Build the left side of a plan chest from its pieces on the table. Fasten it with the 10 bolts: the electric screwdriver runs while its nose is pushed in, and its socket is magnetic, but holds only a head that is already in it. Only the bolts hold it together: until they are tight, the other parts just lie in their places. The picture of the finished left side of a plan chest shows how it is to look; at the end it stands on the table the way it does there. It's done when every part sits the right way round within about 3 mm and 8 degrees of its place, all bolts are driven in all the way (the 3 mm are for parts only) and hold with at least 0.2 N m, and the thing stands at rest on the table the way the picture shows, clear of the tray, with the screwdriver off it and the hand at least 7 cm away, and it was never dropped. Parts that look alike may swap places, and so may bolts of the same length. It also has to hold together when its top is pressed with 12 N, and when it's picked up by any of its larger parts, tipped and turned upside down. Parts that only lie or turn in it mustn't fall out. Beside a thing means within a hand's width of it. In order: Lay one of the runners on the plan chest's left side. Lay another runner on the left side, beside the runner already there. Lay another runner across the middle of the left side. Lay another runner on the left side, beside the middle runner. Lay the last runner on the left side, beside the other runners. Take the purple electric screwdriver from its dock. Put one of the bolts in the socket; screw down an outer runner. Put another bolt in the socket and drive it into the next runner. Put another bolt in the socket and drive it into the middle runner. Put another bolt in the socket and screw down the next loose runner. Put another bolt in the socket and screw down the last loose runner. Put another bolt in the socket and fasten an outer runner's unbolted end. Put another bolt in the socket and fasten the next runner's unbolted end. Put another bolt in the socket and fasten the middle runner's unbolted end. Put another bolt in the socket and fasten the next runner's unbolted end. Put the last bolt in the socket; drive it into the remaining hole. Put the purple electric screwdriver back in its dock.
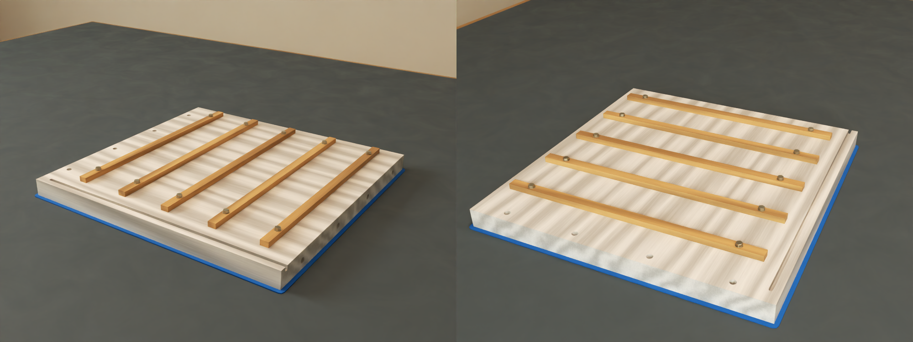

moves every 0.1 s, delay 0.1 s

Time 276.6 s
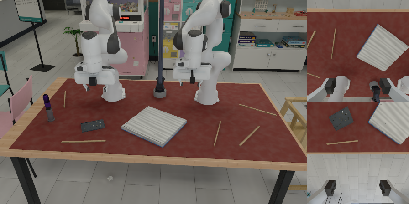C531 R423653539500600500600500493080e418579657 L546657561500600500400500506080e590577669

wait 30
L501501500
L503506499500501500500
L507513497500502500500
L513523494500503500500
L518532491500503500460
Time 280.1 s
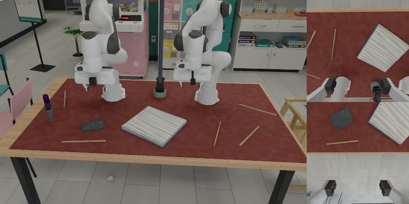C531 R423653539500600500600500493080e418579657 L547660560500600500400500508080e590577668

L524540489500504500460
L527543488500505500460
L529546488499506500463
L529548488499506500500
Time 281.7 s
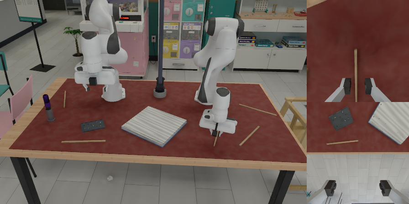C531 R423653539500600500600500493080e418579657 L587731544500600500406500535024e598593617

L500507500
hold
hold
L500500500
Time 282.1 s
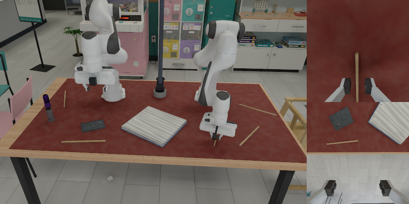C531 R423653539500600500600500493080e418579657 L588736544500600500407500536024e598595614

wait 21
L500501500
L501507500
L501513500
L501514500
L500509499
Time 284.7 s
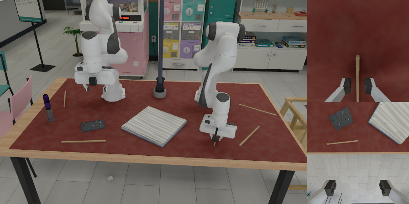C531 R423653539500600500600500493080e418579657 L588739544500600500407500536024e598597612

L500506500
L499504500
hold
hold
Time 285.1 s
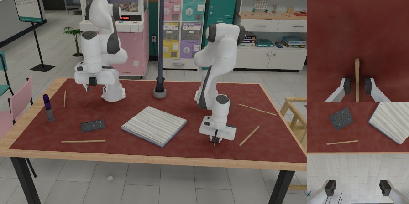C531 R423653539500600500600500493080e418579657 L588742544500600500407500536024e598599609

L501500500
hold
hold
L500500500500500500476
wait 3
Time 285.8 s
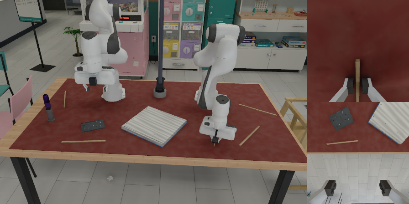C531 R423653539500600500600500493080e418579657 L588742544500600500407500536007e598599609

hold
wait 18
L500495500
L501487500
L501475500
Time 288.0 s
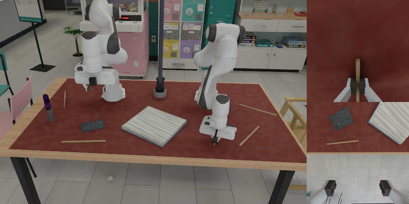C531 R423653539500600500600500493080e418579657 L588740544500600499407500536005e598599610

L500466501
L496455501500499501500
L494449501500498503500
L490445500499497505500
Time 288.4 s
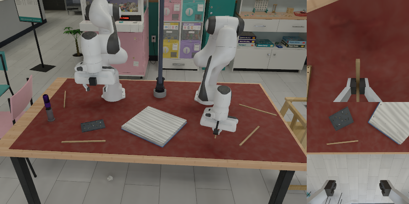C531 R423653539500600500600500493080e418579657 L587724544499600499406499535005e598591620

L487445501499497506500
R504502503500499499500 L484446502499497506500
R510504506 L483447501499497506500
R519508511501497498500 L480448502499496507500
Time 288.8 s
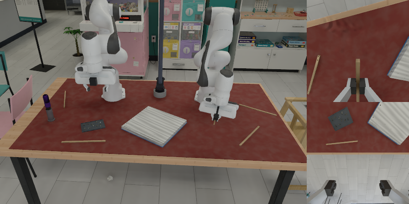C531 R424653540501600500600499494080e418579657 L582702545490599496405492530005e596581638

R527512516501496496460 L477448502499495509500
R535516522501495494460 L472451504499495511500
R542517526501494493460 L467455506499494513500
R545519529502493493462 L460464507499492517500
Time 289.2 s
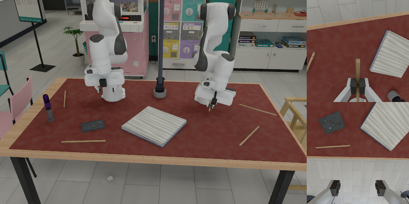C531 R436659547508600502600492500057e419578661 L571680546477597492405479523005e593578654

R543519531501494493500 L454473506499491520500
R544518531501494493500 L449484507499490522500
R546517529501494493500 L445492508499489524500
R547518529501493493500 L444500508500489525500
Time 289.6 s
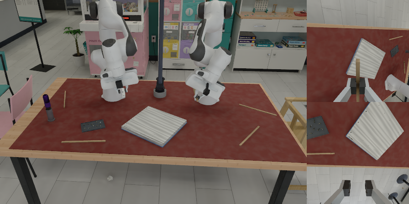C531 R456667560517598505598482509026e421578668 L551670549452586486412453511005e591577663

R545519529501494492500 L444504508501490525500
R545518529500494492500 L447511509502492524500
R544517529500494493500 L450519508502493522500
R542517527500494493500 L455529506503494520500
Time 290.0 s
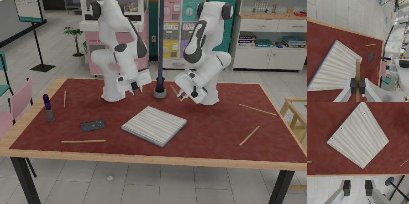C531 R475675573527596508594472518026e423577671 L528673553427565478434425499005e590577659

R539519524500495493500 L460537505503495518500
R533521520500496494500 L468541504502496516500
R527523516500497496500 L473541504502496513500
R519523510500498498500 L478536503502497510500
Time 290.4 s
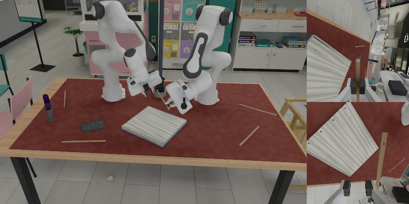C531 R491683583535593510590464524026e425578670 L512688555415546475455411492005e586581643

R513521506 L483529502502498508500
R507515503 L491518501501499505500
R503510501
R501505499 L499501500
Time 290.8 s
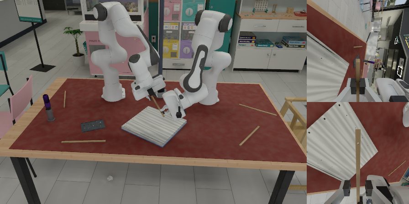C531 R496691585536593510589463525026e428579664 L506698555411537473464407490005e583586631

hold
hold
hold
hold
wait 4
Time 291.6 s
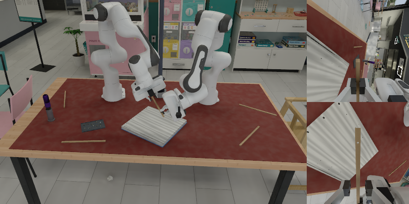C531 R496692585536593510589463525026e429579663 L506698555411538474464407490005e583586630

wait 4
R501501500
R503508500
R506514500
R505514501
R504509501
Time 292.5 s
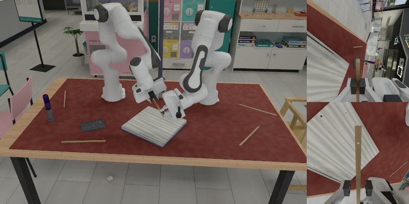C531 R497696585536593511589463525026e430580661 L506698555411538474464407490005e583586630

R503505500
R502503500
R501501500
R500500500500500499500
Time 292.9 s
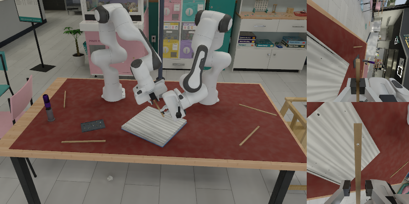C531 R498698585536593510589463525026e431580658 L506698555411538474464407490005e583586630

R500500500
R500500500
hold
R500500500500500500474
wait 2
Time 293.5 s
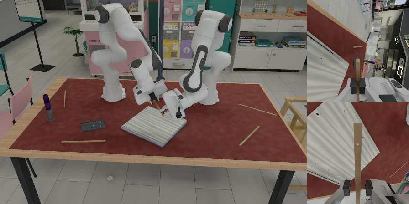C531 R498698585537593510589462525026e431580658 L506698555411538474464407490005e583586630

hold
hold
hold
hold
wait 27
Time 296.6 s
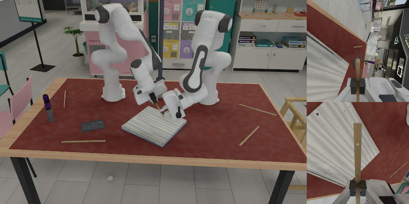C531 R498698585537593510589462526007e431580658 L506698555411538474464407490005e583586630

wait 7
L501500500500500500521
hold
hold
hold
hold
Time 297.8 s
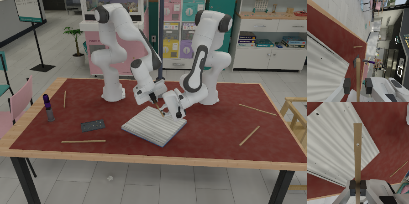C531 R498698585537593510589462525007e431580658 L506698555411538474464407490026e583586630

L503498501
L508496501500501500500
L512494496499505502500
L514494490497509504500
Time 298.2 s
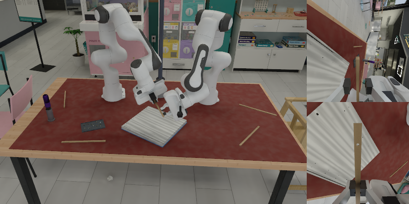C531 R498698585537592510589462525007e431580658 L508697556411537475464407490026e584585632

L513495482494514507500
L510494474491518511500
L507495471490519513500
L504496472491517514500e513526460
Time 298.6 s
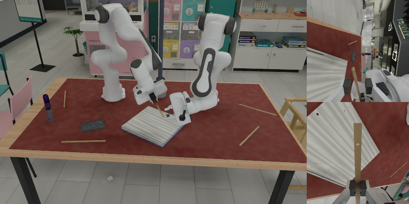C531 R498698585537593510589462525007e431580658 L513694547403524492475403507026e587589624

R500498500500498498500 L501497479493512512500
R500495500501495495500 L501498486495507509500
R500489500503490490500 L500498493497504505500
R501485501503486485500
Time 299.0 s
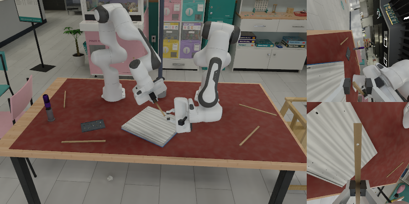C531 R498696585541590513585457530007e431580659 L514693539401510506492402520026e591598611

R501482501503484481500
R501482501503485480500
R501484499502488483500
R501489500501492487500
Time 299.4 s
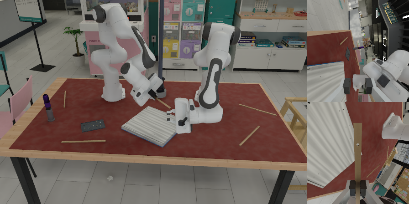C531 R499689585559576527562436545007e429580658 L514693539401509507492402520026e591599610

R500494500501496493500
hold
hold
hold
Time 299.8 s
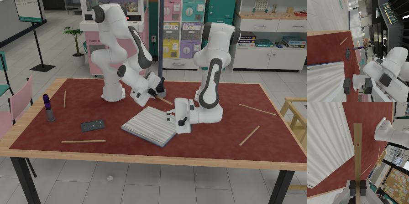C531 R499687585563571531554431548007e428580657 L514693539401509506492402520026e591598610

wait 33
L502500500
L507500500
L515500500
L527502501499500497500
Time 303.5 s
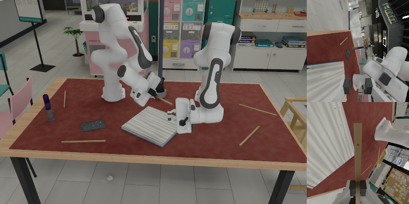C531 R499687585563571531554431548007e428580657 L516693539401509506492402520026e592598610

R501501500 L537505504497500494500
R503504499501502503500 L546508506495501490500
R507508498503506507500 L551511508495501486500
R512515497504511512500 L554513509494502484500
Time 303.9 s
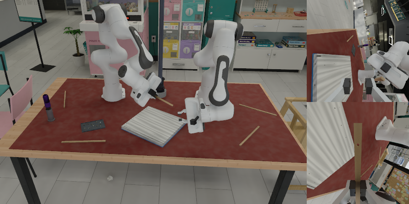C531 R500688585562572530557432545007e428580657 L533696541402520506482405525026e595595614

R516521495505515517500 L554516510493503482500
R520527494506520520500 L554516510493503481500
R522530493505523522500 L553514510493503481500
R524532493504525522500 L552515511494503482500
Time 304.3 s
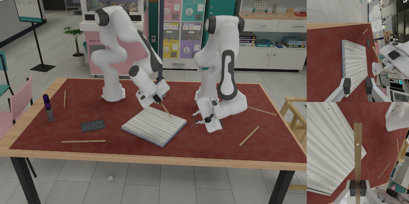C531 R507698583548584524582447521007e433583651 L556702545411545505459415535026e599590621

R524531491502526522500 L551515512494504482500
R525531492500527521500e534517487 L551515510494505481500
R525531492499527520500e542519495 L552515509494505481500
R525531493497527519500 L553515510495505481500
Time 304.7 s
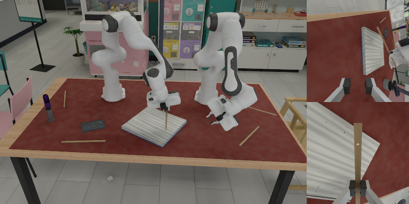C531 R518711580526596514596477484007e444589643 L578708550426567504442432545026e601587627

R523531492495527518500 L555514510495505481500
R521530493494523514500 L555514510495505481500
R516529493495518511500 L555516511496505481500
R510526495496511507500 L555516511496506480500
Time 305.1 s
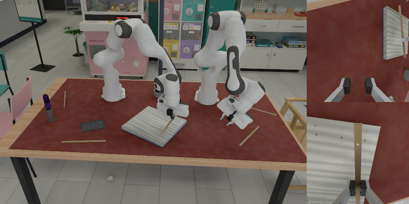C531 R527724577505600504587498450007e461599642 L601714554446584503430453554026e603585630

R505523498497506503500 L556515510496506480500
R502518499 L556514509497506481500
R500512499 L556515509497506481500
R500506500500500500500 L554515510497506481500
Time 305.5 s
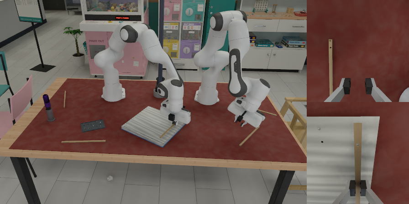C531 R529733576500600500582500443007e469606641 L625721559471596502425477562026e605585630

R500502500 L551516510498505482500
L543518508499505484500
L533521506499504488500
L520522504499502492500
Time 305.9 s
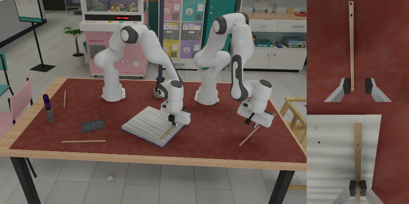C531 R529734575500600500582500443007e469607641 L645728563494600500427496568026e608588625

L510521502
L503517500500501498500
L501511500
L500505500
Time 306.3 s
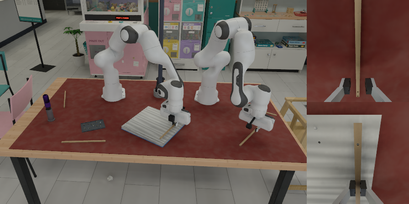C531 R529734576500600500582500443007e469607641 L650735563500600500428500569026e610593618

hold
hold
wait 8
R500502500
R501505500
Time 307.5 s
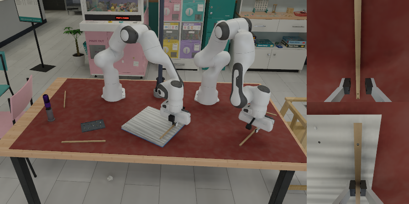C531 R529734575500600500582500443007e469607641 L650736563500600500428500569026e610594617

R501506500
R500505500
R500502500500500500500
R500502501
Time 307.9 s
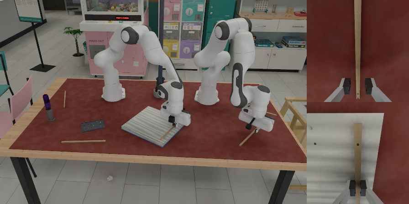C531 R529736576500600500582500443007e470608640 L650736563500600500428500569026e610594617

R499502501
R498503501
hold
R499501501
hold
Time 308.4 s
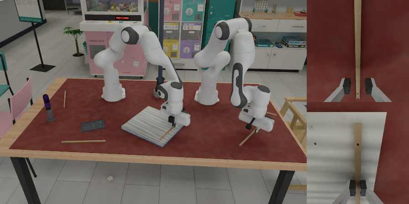C531 R529736576500600500582500443007e470608640 L650736563500600500428500569026e610594617

R499500501
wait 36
R500500501500500500516 L499501499500500500503
L499506499
R500499500 L499512499
R500495499 L499513500500500500495
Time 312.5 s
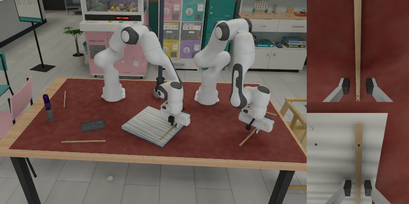C531 R529736576500600500582500443023e470608640 L649738563500600500428500569029e611594617

R499491499 L499510500
R499484500 L499505500
R499479501 L500503500
R501475500
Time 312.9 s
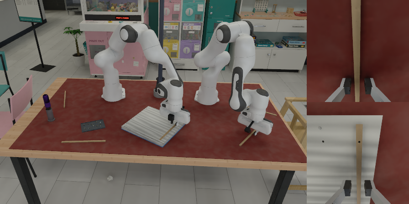C531 R528731576500600500582500443023e468606641 L649742563500600500428500569024e612597614

R500476500 L501501500
R500481500
R500487500
R500494500
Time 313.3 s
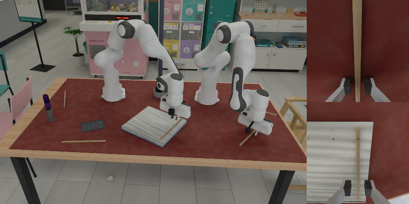C531 R529722576501600500582500443023e465601644 L649742563500600500428500569024e612597613

hold
hold
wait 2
L500500500500500500476
hold
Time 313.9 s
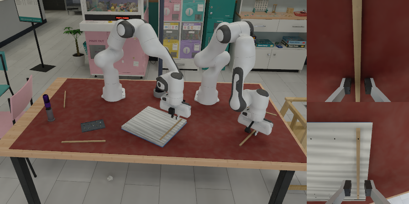C531 R529721576500600500582500443023e464600645 L649742563500600500428500569024e612597613

hold
hold
hold
hold
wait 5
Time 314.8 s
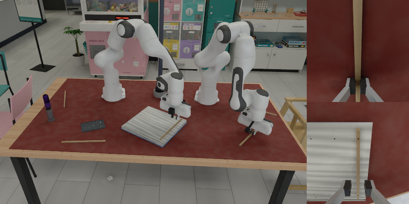C531 R529721576500600500582500443023e464600645 L649742563500600500428500569008e612597613

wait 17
L500498500
L499492500
L498484500
L498474500500500501500
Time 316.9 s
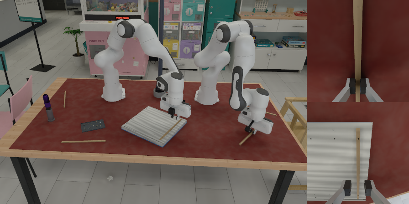C531 R529721576500600500582500443023e464600645 L649740563500600500428500569008e612596614

L493467500499501503500
L484464498498501506500
L472467497496502510500
L459474497495503514500
